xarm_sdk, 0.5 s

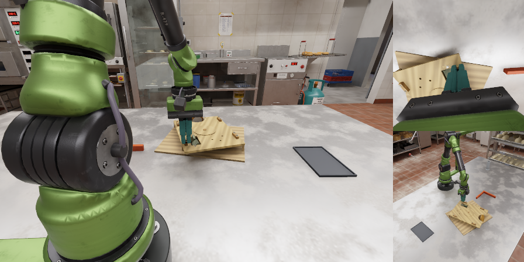R 311 -103 63, 0 0 -100, -11 99 0, 5. Camera -174 -122 314, 90 -2 -43, -3 -100 -1
arm.set_servo_cartesian([311.4, -103.1, 62.9, 179.9, 0.0, -173.8])
arm.set_gripper_position(46)

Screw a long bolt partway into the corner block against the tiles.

arm.set_servo_cartesian([312.9, -99.8, 61.9, 180.1, 0.3, -208.7])
arm.set_gripper_position(60)
